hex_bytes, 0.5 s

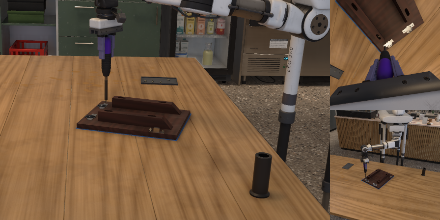R -175 401 1779, 1 100 1, -60 1 -80, 31. Base. Camera 591, 1 31 95, 100 -5 0

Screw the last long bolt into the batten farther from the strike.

8317DB7057F17F482CFF2800800800
